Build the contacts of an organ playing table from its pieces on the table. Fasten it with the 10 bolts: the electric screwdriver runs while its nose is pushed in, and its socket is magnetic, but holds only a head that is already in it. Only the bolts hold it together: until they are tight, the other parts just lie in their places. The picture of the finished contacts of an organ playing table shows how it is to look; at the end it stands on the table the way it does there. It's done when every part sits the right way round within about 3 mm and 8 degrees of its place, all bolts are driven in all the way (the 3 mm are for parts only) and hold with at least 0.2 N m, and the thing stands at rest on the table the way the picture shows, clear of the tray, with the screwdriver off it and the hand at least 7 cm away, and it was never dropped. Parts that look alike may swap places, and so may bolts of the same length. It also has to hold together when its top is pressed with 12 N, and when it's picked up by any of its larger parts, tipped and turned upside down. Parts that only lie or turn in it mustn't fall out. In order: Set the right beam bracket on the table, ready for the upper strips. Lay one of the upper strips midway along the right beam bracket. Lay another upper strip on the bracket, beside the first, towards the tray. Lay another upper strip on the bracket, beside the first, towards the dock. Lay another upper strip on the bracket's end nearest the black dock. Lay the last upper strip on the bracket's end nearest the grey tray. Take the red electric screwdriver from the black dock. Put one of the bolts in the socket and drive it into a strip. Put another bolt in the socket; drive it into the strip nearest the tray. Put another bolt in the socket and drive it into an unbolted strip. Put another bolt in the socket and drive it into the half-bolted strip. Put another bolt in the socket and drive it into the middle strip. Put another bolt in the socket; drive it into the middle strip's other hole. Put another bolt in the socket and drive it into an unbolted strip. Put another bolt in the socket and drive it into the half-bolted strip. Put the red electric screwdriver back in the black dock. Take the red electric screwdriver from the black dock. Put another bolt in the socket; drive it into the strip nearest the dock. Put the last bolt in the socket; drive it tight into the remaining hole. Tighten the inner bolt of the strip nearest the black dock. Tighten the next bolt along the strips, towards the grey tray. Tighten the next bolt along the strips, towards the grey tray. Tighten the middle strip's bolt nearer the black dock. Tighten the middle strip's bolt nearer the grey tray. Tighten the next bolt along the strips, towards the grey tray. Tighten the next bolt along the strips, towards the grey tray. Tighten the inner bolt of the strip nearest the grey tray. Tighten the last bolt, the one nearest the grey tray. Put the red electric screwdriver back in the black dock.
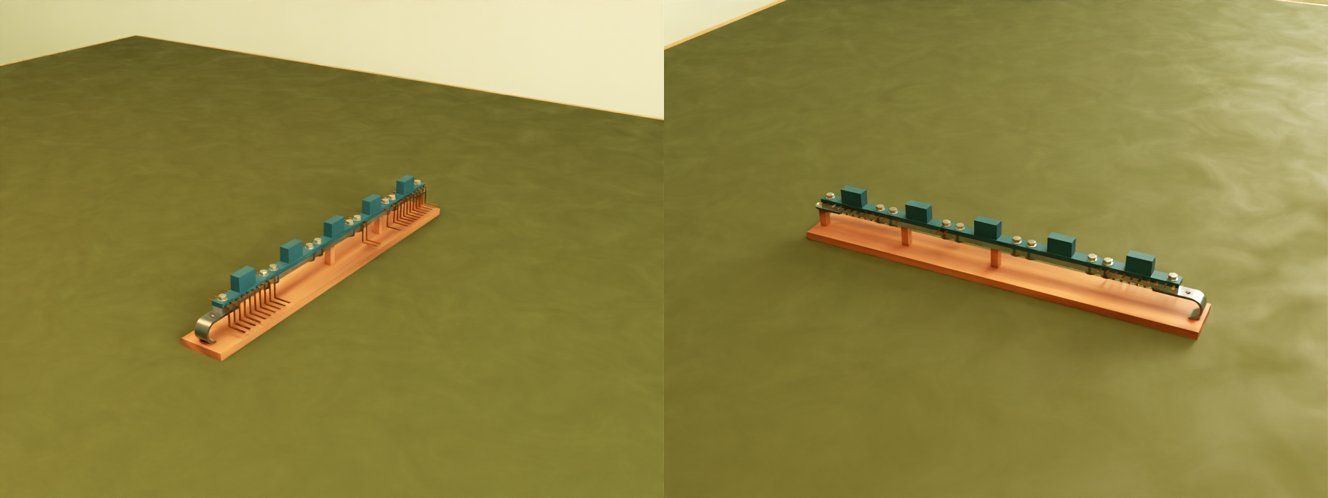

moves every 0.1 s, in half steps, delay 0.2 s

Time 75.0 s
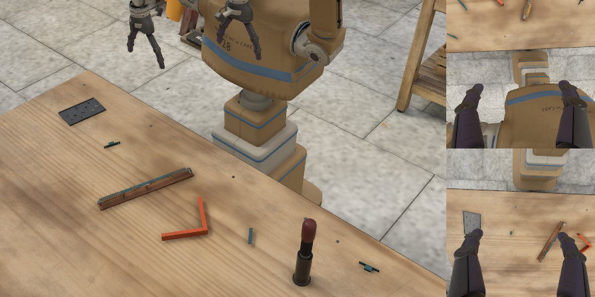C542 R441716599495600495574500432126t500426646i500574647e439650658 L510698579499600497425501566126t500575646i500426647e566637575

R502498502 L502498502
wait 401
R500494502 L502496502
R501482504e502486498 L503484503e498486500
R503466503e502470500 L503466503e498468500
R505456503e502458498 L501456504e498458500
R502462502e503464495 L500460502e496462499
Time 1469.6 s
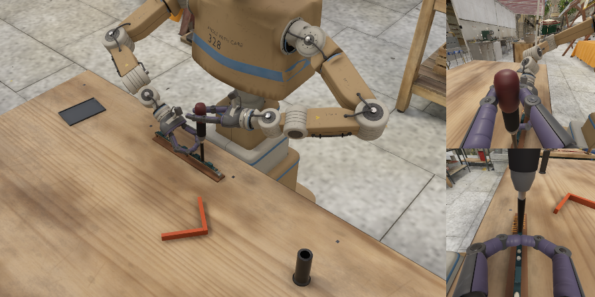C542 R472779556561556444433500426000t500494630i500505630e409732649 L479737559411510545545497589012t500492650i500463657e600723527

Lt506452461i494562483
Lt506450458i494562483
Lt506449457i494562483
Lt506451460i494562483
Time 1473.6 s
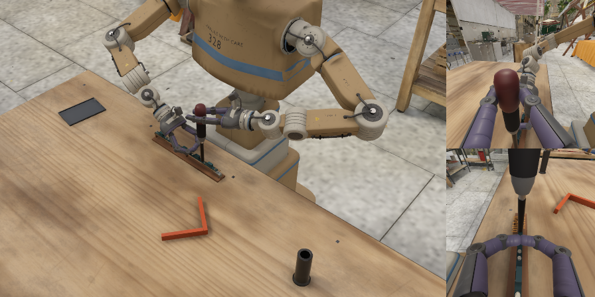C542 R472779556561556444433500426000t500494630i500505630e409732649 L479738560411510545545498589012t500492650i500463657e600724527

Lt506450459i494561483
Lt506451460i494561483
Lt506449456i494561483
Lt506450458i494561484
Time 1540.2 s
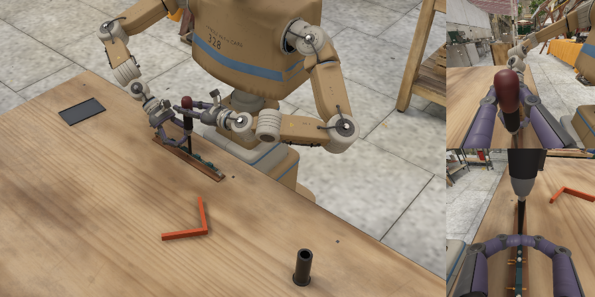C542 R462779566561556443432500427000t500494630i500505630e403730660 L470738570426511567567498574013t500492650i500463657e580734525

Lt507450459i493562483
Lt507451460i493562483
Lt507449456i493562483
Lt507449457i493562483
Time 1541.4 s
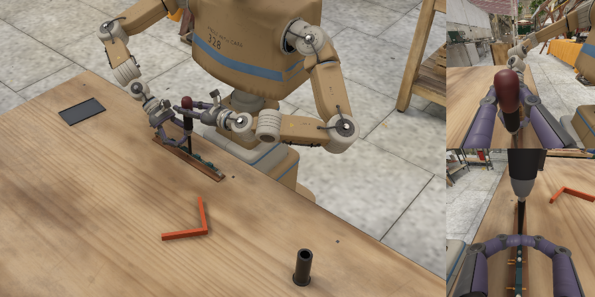C542 R462779566561556443432500427000t500494630i500505630e403730660 L470738570426511567567498574013t500492650i500463657e580734525

Lt507449457i493562483
L508504498504500501500t507449457i493562483
L514496491509500506500t507451461i493562483
L526494478515500513500t507449456i493562483e533504511
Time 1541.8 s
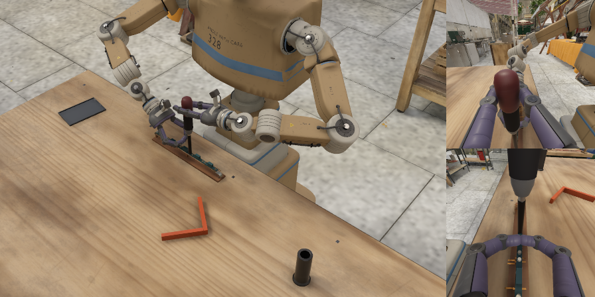C542 R462779566561556443432500427000t500494630i500505630e403730660 L470738570426511567567498574013t500492650i500463657e580734525

L538500467521500520500t507449457i493562483
L545508462526500525500t507450459i493562483
L547514461527500529500t507451460i493562483
L543516462526500527500t507449456i493562483
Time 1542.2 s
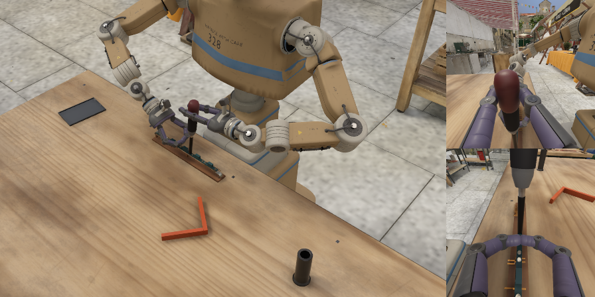C542 R462779566561556443432500427000t500494630i500505630e403730660 L476737564426494567567497574013t500492650i500463657e586735527

L540518467524500526500t507449457i493562483
L526508480516500517500t507451461i493562483
L509490496505500503500t507450458i493562483
L485470515492500490500t507451460i493562483
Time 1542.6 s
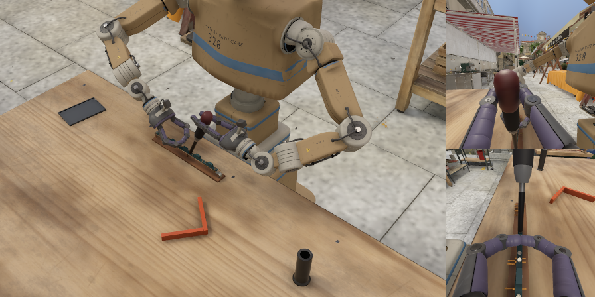C542 R462779566561556443432500427000t500494630i500505630e403730660 L485739556429469564568497574013t500492650i500463657e592741533

L466460534481500479500t507451460i493562483
L457458546474500475500t507452462i493562483
L450460552472500473500t507450458i493562483
L449468550471500471500t507451460i493562483
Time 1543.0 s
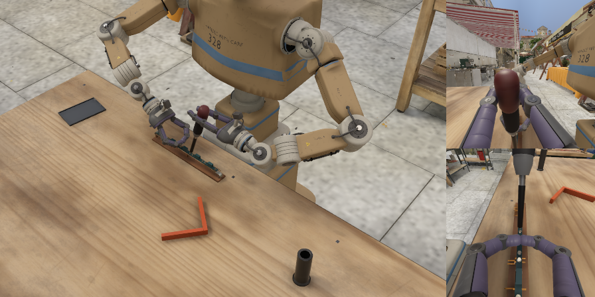C542 R462779566561556443432500427000t500494630i500505630e403730660 L481734560427480566567496574013t500492650i500463657e591739532

L453478549473500471500t507448456i493562483
L467486536479500480500t507450458i493562483
L486490519488500490500t507451460i493562483
Lt507451461i493562483
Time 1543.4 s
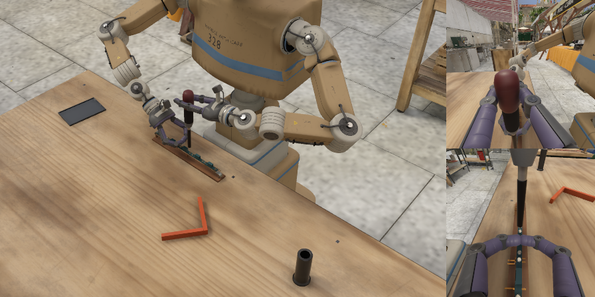C542 R462779566561556443432500427000t500494630i500505630e403730660 L471730569426507567567497574013t500493650i500463657e582733525

L502496502t507450459i493562483
Lt507450459i493562483
Lt507451461i493562483
Lt507450459i493562483
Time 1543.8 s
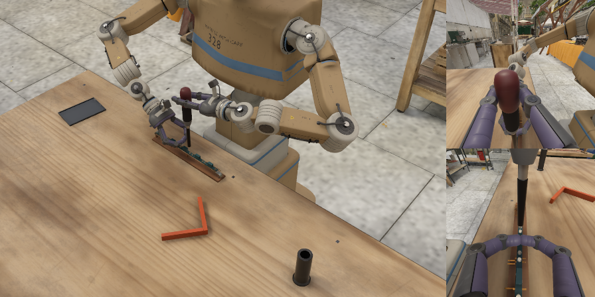C542 R462779566561556443432500427000t500494630i500505630e403730660 L470730570426511567567497574013t500493651i500463657e578731524

Lt507451461i493562483
Lt507451460i493562483
Lt507451461i493562483
Lt507451460i493562483
Lt507448456i493562483
Lt507450458i493562483
Lt507450459i493562483
Lt507451461i493562483
Lt507450458i493562483
Lt507449457i493562483
Lt507450458i493562483
Lt507450459i493562483
Lt507452461i493562483
Lt507450458i493562483
Lt507451460i493562483
Lt507449457i493562483
Lt507451460i493562483
Lt507452461i493562483
Lt507449457i493562483
Lt507451460i493562483
Lt507449457i493562483
Lt507450459i493562483
Lt507452461i493562483
Lt507449458i493562483
Lt507449457i493562483
Lt507451460i493562483
Lt507451460i493562483
Lt507451461i493562483
Lt507450459i493562483
Lt507450459i493562483
Lt507451461i493562483
Lt507450459i493562483
Lt507451461i493562483
Lt507451460i493562483
Lt507451461i493562483
Lt507451460i493562483
Lt507448456i493562483
Lt507450458i493562483
Lt507450459i493562483
Lt507451461i493562483
Lt507450458i493562483
Lt507449457i493562483
Lt507450458i493562483
Lt507450459i493562483
Lt507452461i493562483
Lt507450458i493562483
Lt507451460i493562483
Lt507449457i493562483
Lt507451460i493562483
Lt507452461i493562483
Lt507449457i493562483
Lt507451460i493562483
Lt507449457i493562483
Lt507450458i493562483
Lt507451460i493562483
Lt507449457i493562483
Lt507452461i493562483
Lt507449457i493562483
Lt507451460i493562483
Lt507449457i493562483
Lt507450458i493562483
Lt507451460i493562483
Lt507449457i493562483
Lt507451460i493562483
Lt507449457i493562483
Lt507450458i493562483
Lt507451460i493562483
Lt507449457i493562483
Lt507451460i493562483
Lt507449457i493562483
Lt507450458i493562483
Lt507451460i493562483
Lt507449457i493562483
Lt507451460i493562483
Lt507449457i493562483
Lt507450458i493562483
Lt507451460i493562483
Lt507449457i493562483
Lt507451460i493562483
Lt507449457i493562483
Lt507450458i493562483
Lt507451460i493562483
Lt507449457i493562483
Lt507451460i493562483
Lt507449457i493562483
Lt507450458i493562483
Lt507451460i493562483
Lt507449457i493562483
Lt507451460i493562483
R495496507 L499496504500498500500t507449457i493562483
R488496513 Lt507450458i493562483
R478498523 L492496510498492498500t507451460i493562483e497498497
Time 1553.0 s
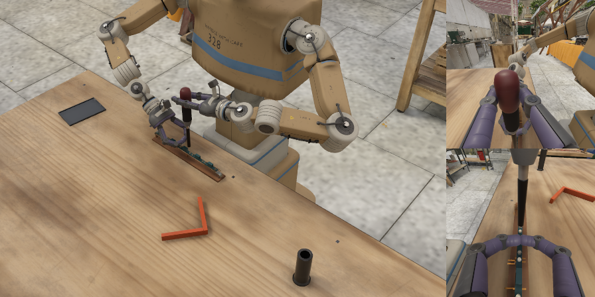C542 R462779566561556443432500427000t500494630i500505630e403730660 L470730570426511567567497574013t500492650i500463657e578731524

R470498533 L485496517498486498500t507449457i493562483
R465496536 L479494525498480498500t507451460i493562483
R464496534500498498500 L474494530498474498500t507449457i493562483
R473498526 L472496531500470500500t507450458i493562483
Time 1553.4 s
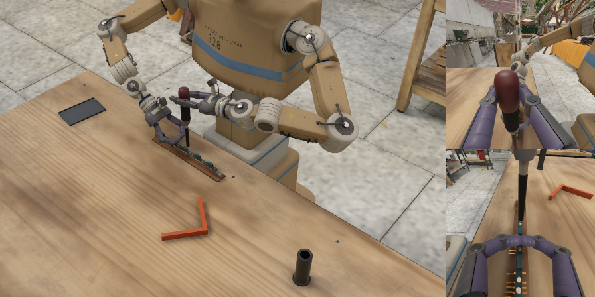C542 R457779570560556443432500427000t500494630i500505630e400729665 L468730572423512563563497578013t500492650i500463657e578732524

R483498518 L473496528500472502500t507451460i493562483
R494498509 L482496520500478502500t507449457i493562483
L489496515500486502500t507451460i493562483
Lt507449457i493562483
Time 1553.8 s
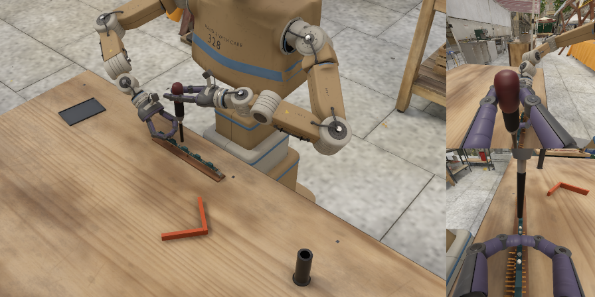C542 R452779575561555444432500426000t500494630i500505630e398728671 L461730577412512547547497588013t500492650i500463657e574737526

L499496504500498500500t507450458i493562483
Lt507451460i493562483
Lt507449457i493562483
Lt507451460i493562483
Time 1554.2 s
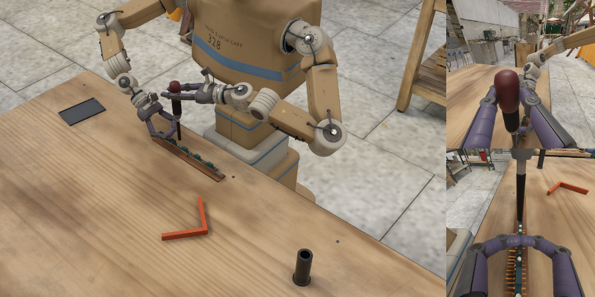C542 R451779576561556444432500426000t500494630i500505630e398728671 L459730578410511541541497591013t500492650i500463657e572739527

Lt507449457i493562483
Lt507450458i493562483
Lt507451460i493562483
Lt507449457i493562483
Lt507451460i493562483
Lt507449457i493562483
Lt507450458i493562483
Lt507451460i493562483
Lt507449457i493562483
Lt507451460i493562483
Lt507449457i493562483
Lt507450458i493562483
Lt507451460i493562483
Lt507449457i493562483
Lt507451460i493562483
Lt507449457i493562483
Lt507450458i493562483
Lt507451460i493562483
Lt507449457i493562483
Lt507451460i493562483
Lt507449457i493562483
Lt507450458i493562483
Lt507451460i493562483
Lt508449457i493562483
Lt507451460i493562483
Lt507449457i493562483
Lt507450458i493562483
Lt507451460i493562483
Lt508449457i493562483
Lt507451460i493562483
Lt507449457i493562483
Lt507450458i493562483
Lt507451460i493562483
Lt508449457i493562483
Lt507451460i493562483
Lt508449457i493562483
Lt507450458i493562483
Lt507451460i493562483
Lt508449457i493562483
L502498502t507451460i493562483
L502502502t508449457i493562483
L502506500t507450458i493562483
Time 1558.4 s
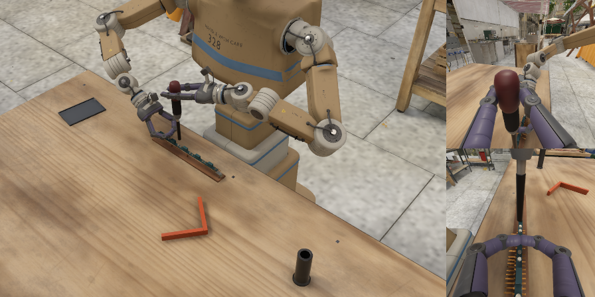C542 R451779575561556444432500426000t500494630i500505630e398728671 L459730578410511541541497591013t500492650i500463657e572739527

L502510500t507451460i493562483
L503514497t508449457i493562483
L503516497t507451460i493562483
L503516497t508449457i493562483
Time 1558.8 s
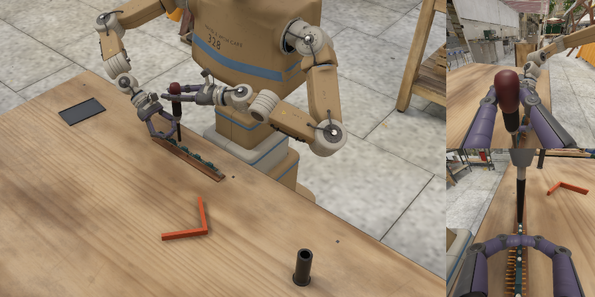C542 R451779575561556444432500426000t500494630i500505630e398728671 L459732578410511541541497591013t500492650i500463657e573740528

L502510500t507450458i493562483
L502504502t507451460i493562483
Lt508449457i493562483
Lt507451460i493562483
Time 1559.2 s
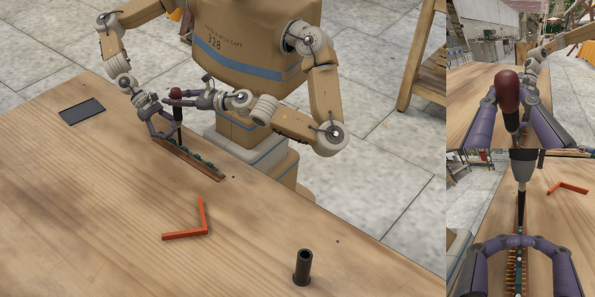C542 R451779575561556444432500426000t500494630i500505630e398728671 L460735577410511541541497591013t500492650i500463657e575742529

Lt508449457i493562483
Lt508450458i493562483
Lt507451460i493562483
Lt508449457i493562483
Lt507451460i493562483
Lt508449457i493562483
Lt508450458i493562483
Lt507451460i493562483
Lt508449457i493562483
Lt507451460i493562483
Lt508449457i493562483
Lt508450458i493562483
Lt507451460i493562483
Lt508449457i493562483
Lt507451460i493562483
Lt508449457i493562483
Lt508450458i493562483
Lt507451460i493562483
Lt508449457i493562483
L500498500t507451460i493562483
L498502498t508449457i493562483
L498504498t508450458i493562483
L500502502t507451460i493562483
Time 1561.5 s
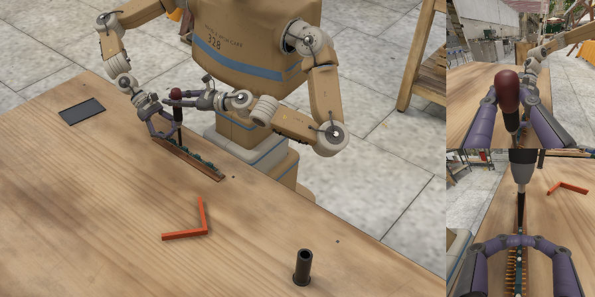C542 R451779575561556444432500426000t500494630i500505630e398728671 L460736577410511541541497591013t500492650i500463657e575742529

L505502503t508449457i493562483
Lt507451460i493562483
Lt508449457i493562483
Lt508450458i493562483
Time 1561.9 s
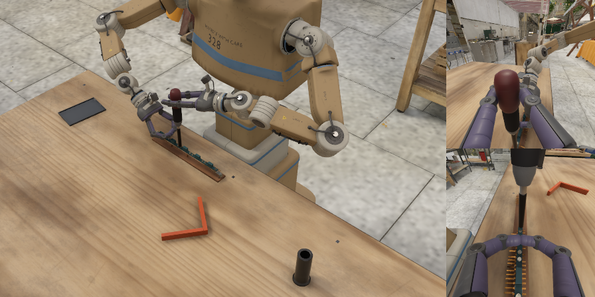C542 R451779576561556444432500426000t500494630i500505630e398728671 L459736577410511541541497591013t500492650i500463657e575742529

Lt507451460i492562483
Lt508449457i492562483
Lt507451460i492562483
Lt508449457i492562483
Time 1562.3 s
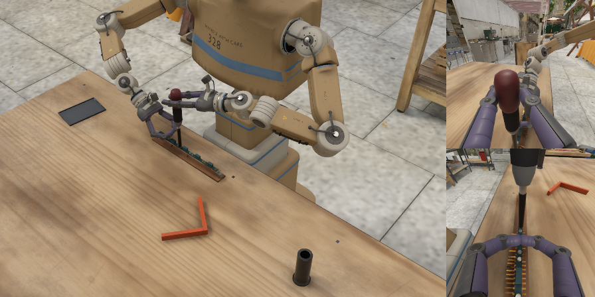C542 R451779576561556444432500426000t500494630i500505630e398728671 L460736577409511541541497591013t500492650i500463657e575742529

Lt508450458i492562483
Lt507451460i492562483
Lt508449457i492562483
Lt507451460i492562483
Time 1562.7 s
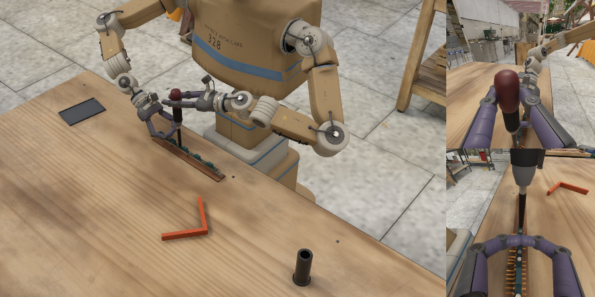C542 R451779576561556444432500426000t500494630i500505630e398728671 L460736577409511541541497591013t500492650i500463657e575742529

Lt508449457i492562483
Lt508450458i492562482
Lt507451460i492562482
Lt508449457i492562483
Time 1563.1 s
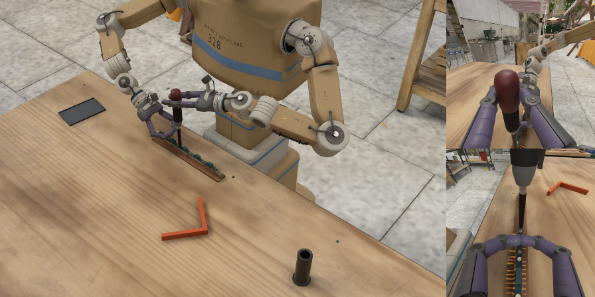C542 R451779576561556444432500426000t500494630i500505630e398728671 L460736577409511541541497591013t500492650i500463657e575742529

Lt507451460i492561483
Lt508449457i492561483
Lt508450458i492561483
Lt507451460i492561483
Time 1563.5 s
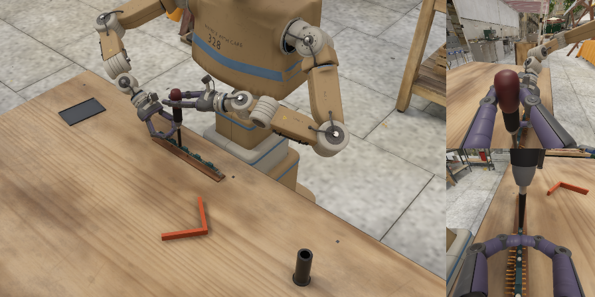C542 R451779576561556444432500426000t500494630i500505630e398728671 L460736577409511541541497591012t500492650i500464657e575742529

Lt508449457i492561484
Lt507451460i492561484
Lt507452461i492561484
L501500504500494500500t508450457i492562484
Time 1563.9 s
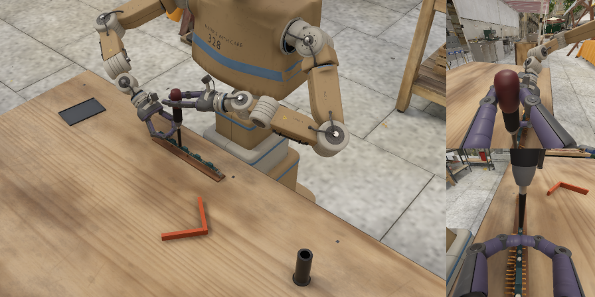C542 R451779576561556444432500426000t500494630i500505630e398728671 L460736577409511541541497591012t500492650i500464657e575742529

L499500504500482500500t507451460i492562484
L501500504500488500500t508450458i492562484
L505500503500508500500t508451459i492562483
L506500501500522500500t507452462i492563483
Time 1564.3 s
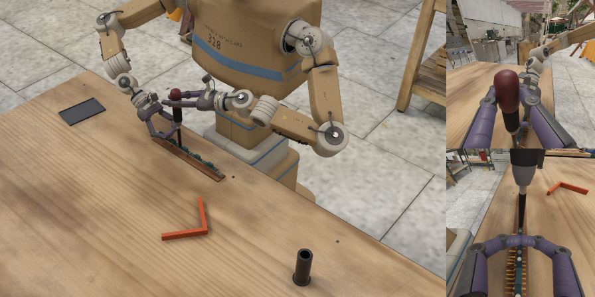C542 R451779575561556444432500426000t500494630i500505630e398728671 L459736577407511536536497593013t500492650i500462657e575744530

L506500499500528498500t508450458i492562483
L504500499500514498500t507452461i492562483
L500500502500492500500t507451460i492561483
L501498504500484500500t508449456i492561484
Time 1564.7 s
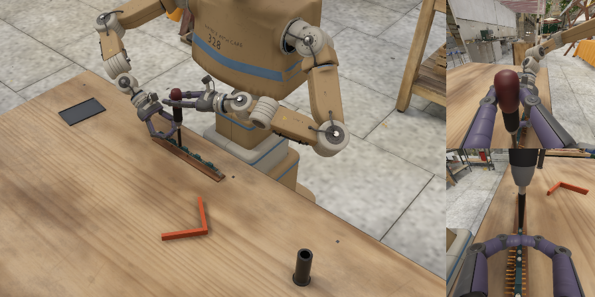C542 R451779575561556444432500426000t500494630i500505630e398728671 L460736577412511546546498589013t500493650i500463657e575741528

Lt508450457i492561484
Lt507452461i492561484
Lt508451459i492561484
Lt508450458i492562484
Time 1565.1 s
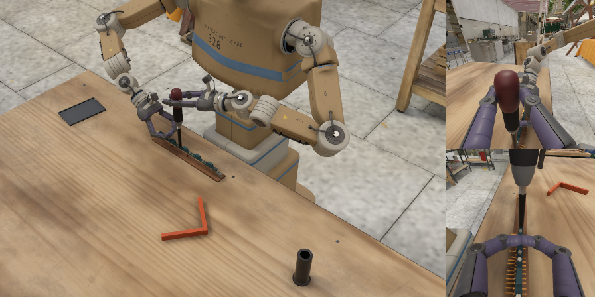C542 R451779576561556444432500426000t500494630i500505630e398728671 L460736577410512542542498591012t500492650i500463657e575742529

Lt507453462i492562484
Lt508450458i492562484
Lt507452460i492562484
L500496502t508449456i492563483
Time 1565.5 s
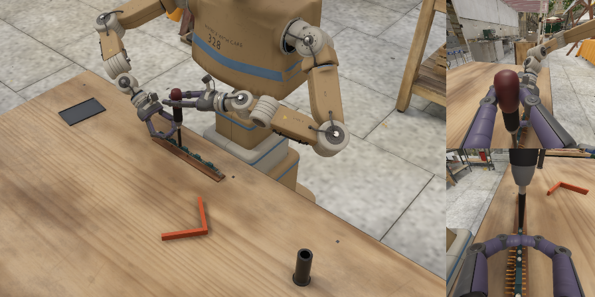C542 R451779576561556444432500426000t500494630i500505630e398728671 L460736577410512541541497591014t500492650i500462657e575742529

L500492502t508450458i492563483
Lt508449456i492563483
L502492502t507451460i492562483
Lt507452461i492562483
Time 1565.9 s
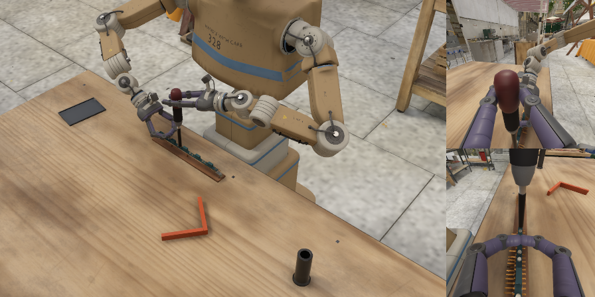C542 R451779575561556444432500426000t500494630i500505630e398728671 L460736577410512541541497591013t500492650i500463657e575742529

Lt508450458i492562483
Lt507452461i492562483
Lt508450459i492562483
Lt508451459i492561483
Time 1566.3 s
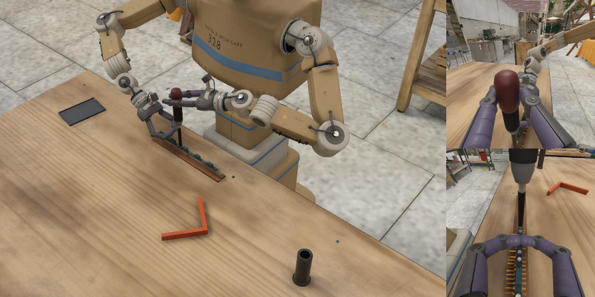C542 R451779575561556444432500426000t500494630i500505630e398728671 L460736577410512541541497591013t500492650i500463657e575742529

Lt508449457i492561483
Lt508449457i492561484
Lt508451460i492561484
Lt508449456i492560484
Lt508450458i492561484
Lt507451460i492562484
Lt508449456i492562484
Lt508450457i492562484
Lt507452461i492562484
Lt508450458i492562484
Lt507452461i492562483
Lt508451459i492563483
Lt508451459i492562483
Lt508450458i492562483
Lt508450458i492561483
L501500504t507452461i492561484
L499506504t508449457i492561484
Lt508451460i492561484
Lt507452461i492561484
